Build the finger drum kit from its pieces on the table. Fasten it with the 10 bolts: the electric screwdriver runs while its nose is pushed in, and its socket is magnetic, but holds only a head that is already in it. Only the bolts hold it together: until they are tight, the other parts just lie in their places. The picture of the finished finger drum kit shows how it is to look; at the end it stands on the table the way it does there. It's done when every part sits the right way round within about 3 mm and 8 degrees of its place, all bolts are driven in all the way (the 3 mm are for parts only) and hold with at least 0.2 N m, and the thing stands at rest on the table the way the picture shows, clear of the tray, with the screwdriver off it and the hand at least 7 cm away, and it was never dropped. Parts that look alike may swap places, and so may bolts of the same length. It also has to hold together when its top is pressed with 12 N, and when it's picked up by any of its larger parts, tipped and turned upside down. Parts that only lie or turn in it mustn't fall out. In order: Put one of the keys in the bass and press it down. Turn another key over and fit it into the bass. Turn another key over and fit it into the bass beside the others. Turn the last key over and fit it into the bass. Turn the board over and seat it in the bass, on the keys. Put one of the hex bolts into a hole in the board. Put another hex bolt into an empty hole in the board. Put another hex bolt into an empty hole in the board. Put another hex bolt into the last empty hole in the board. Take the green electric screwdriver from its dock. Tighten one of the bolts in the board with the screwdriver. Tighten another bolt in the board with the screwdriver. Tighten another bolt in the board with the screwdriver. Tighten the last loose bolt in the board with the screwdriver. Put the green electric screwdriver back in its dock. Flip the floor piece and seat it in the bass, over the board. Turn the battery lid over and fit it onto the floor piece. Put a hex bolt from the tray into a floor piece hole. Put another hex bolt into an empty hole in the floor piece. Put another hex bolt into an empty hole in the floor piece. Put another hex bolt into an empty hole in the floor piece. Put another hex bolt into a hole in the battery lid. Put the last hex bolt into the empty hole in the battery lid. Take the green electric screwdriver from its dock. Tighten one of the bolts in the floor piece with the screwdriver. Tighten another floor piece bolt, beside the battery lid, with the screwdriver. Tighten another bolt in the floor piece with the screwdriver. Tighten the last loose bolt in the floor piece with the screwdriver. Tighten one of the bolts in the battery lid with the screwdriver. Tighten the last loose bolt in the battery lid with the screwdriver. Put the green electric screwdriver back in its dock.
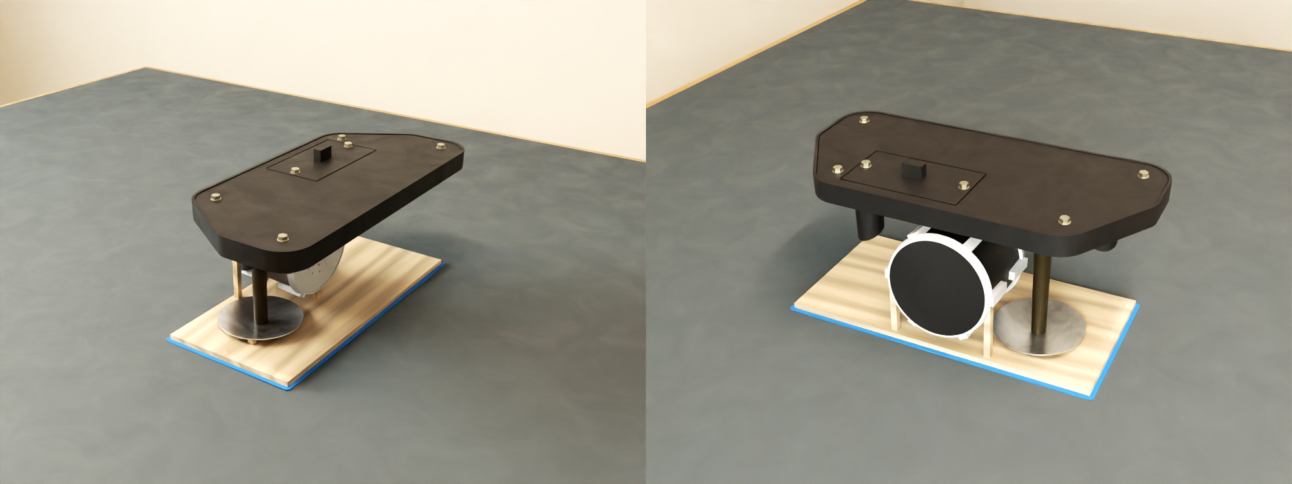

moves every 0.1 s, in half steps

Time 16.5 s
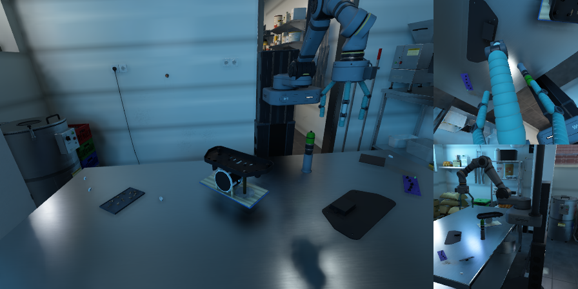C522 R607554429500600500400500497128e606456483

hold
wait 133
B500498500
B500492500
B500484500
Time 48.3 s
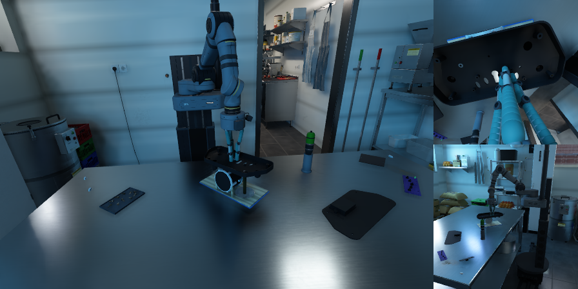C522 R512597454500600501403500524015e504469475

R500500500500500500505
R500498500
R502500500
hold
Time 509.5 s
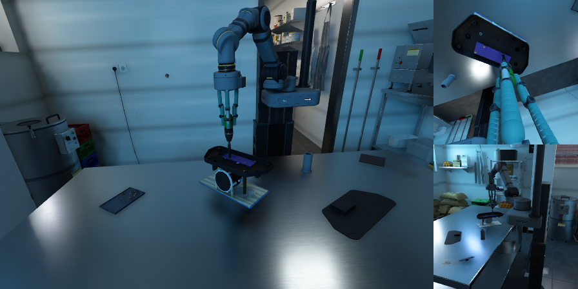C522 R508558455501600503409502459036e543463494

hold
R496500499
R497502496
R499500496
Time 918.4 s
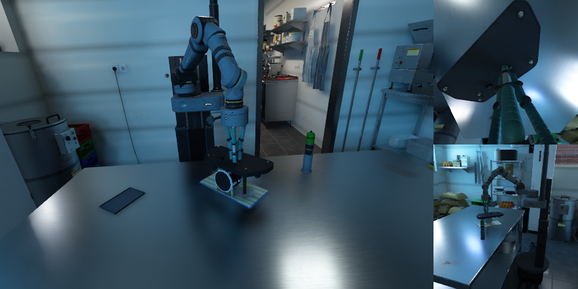C522 R513588435500600500575500434016e490473471

R500510500500498500500
R500508500
R500508500
R500510500
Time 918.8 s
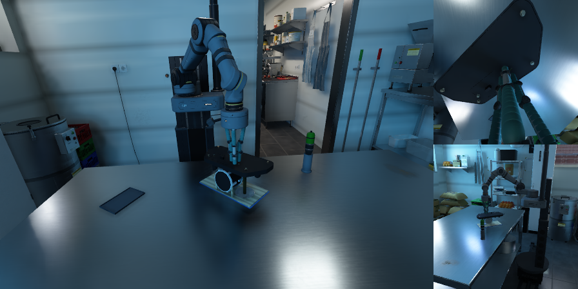C522 R513590435500600500575500434017e490474470

R500510500
R500508500
R500508500
R500500500
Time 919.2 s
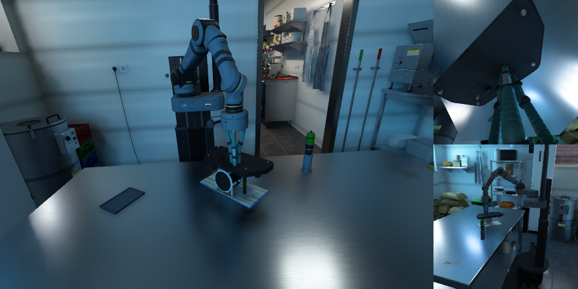C522 R513591435500600500575500434017e490475470

hold
hold
hold
hold
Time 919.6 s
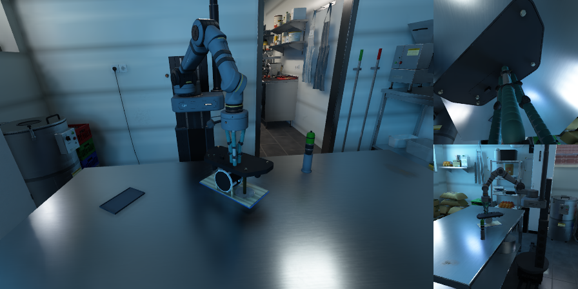C522 R513591435500600500575500434017e490475470

hold
hold
R500500500500500500490
hold
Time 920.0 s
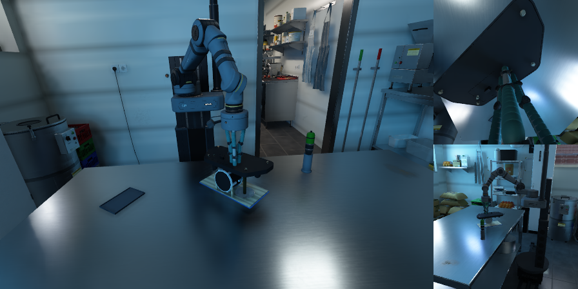C522 R513591435500600500575500434017e490475470

R500502500
hold
hold
hold
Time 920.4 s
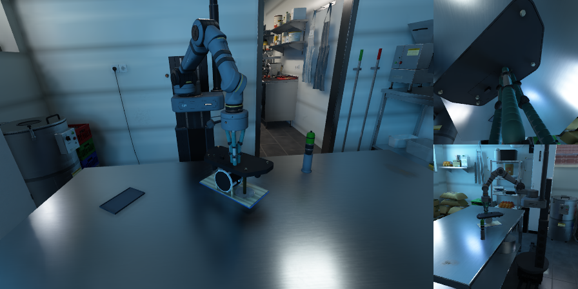C522 R513591435500600500575500434012e490475470

hold
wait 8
R498494500500496502500
R494480503499490506500
R489472508497476517500
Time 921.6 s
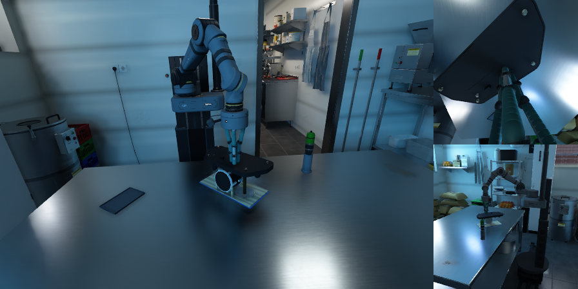C522 R512590436498600500578501437012e490474471

R485476515492456534500
R483486518488442545500
R484492513487440549500
R484494511486442552500
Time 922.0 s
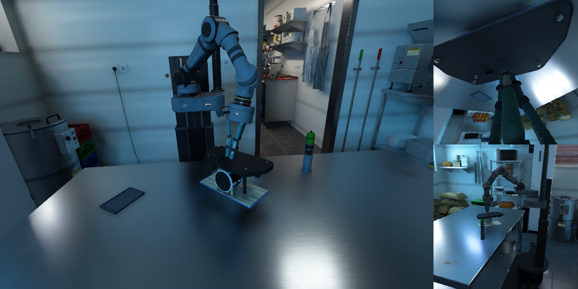C522 R508586439472595488593523470012e501472478

R483494509482444552500
R485494509479444551500
R489494508479444551500
R489494506479444551500
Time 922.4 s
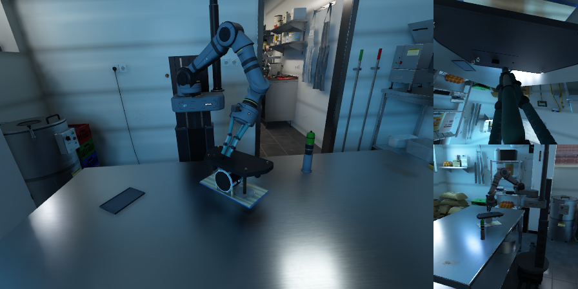C522 R505585441451577459583555502012e516477487

R491494506479444549500
R491494508479446549500
R493494507479444549500
R495496507481442549500
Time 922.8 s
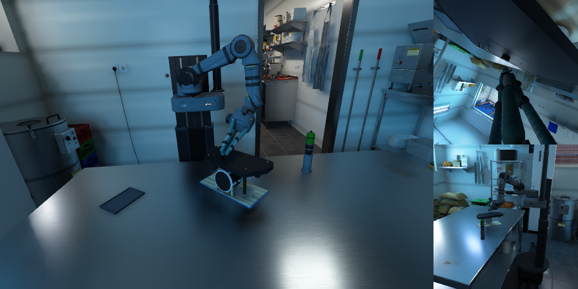C522 R503583442451549428552583521012e530489499

R494496509483444548500
R492500512484448546500
R494506513489454537500e514580552
R494508511493468526500
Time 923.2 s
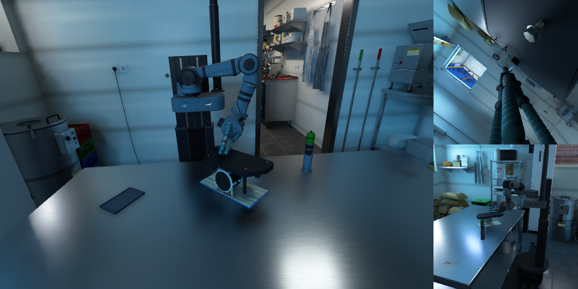C522 R502584445472527408513596524012e537507511

R495504505496486513500
R500502500501498504500
hold
hold
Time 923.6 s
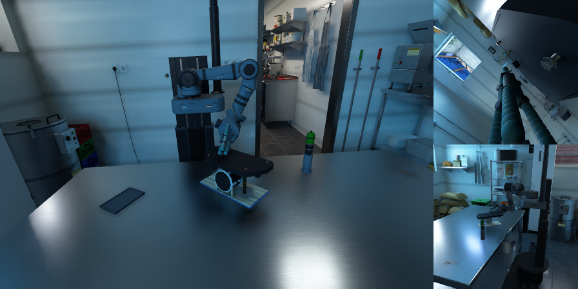C522 R501584445477524406506597523012e537510513

hold
hold
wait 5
R509502494
R522504486
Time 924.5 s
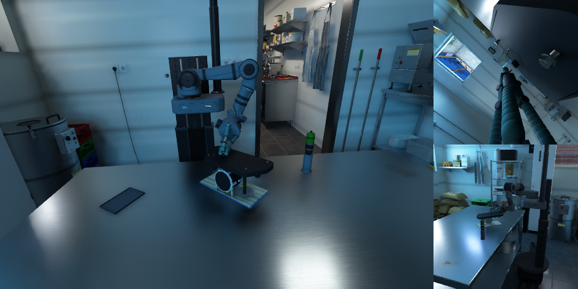C522 R502584444476524406506597524012e537510513

R531508482
R531512482
R522514486
R511514492
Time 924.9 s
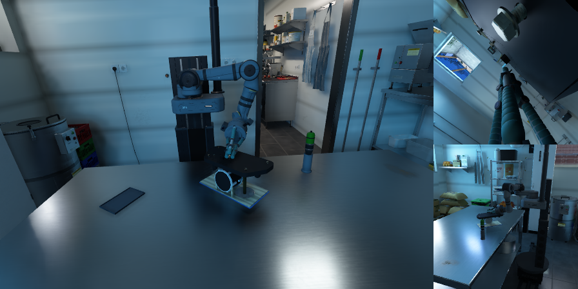C522 R508587441476524406506597523012e538511509

R504510497
hold
hold
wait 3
R500502500
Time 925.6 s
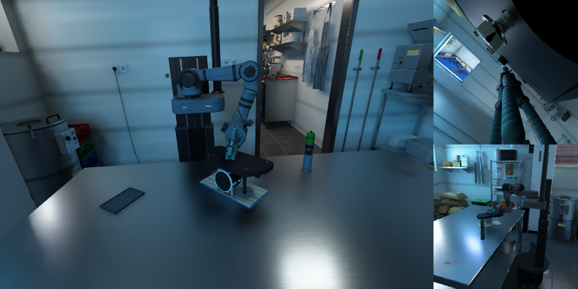C522 R508588440476524406506597524012e538512508

R500504500
R500506500
R500506500
R500506500
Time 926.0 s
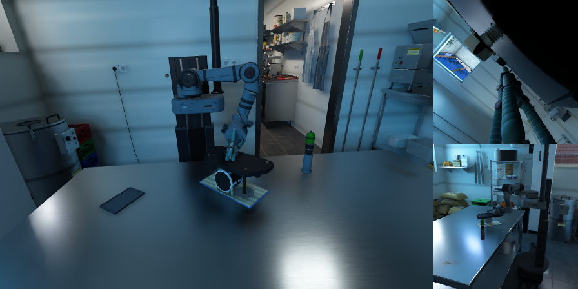C522 R508589440476524406506597523012e538514508

R500506500
R500506500
R500506500
R500506500
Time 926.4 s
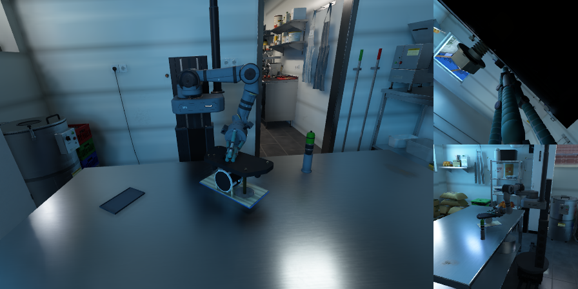C522 R508590440476524406506597523012e538515508

R500506500
R500500500
hold
hold
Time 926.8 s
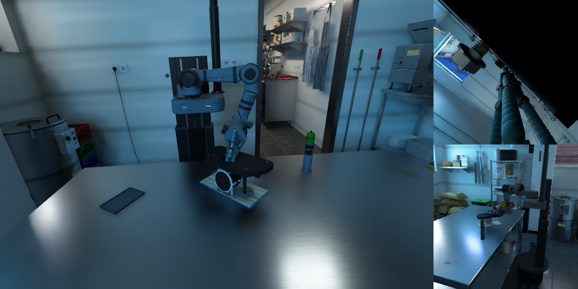C522 R508590440477524406506597523012e538515508

hold
hold
hold
hold
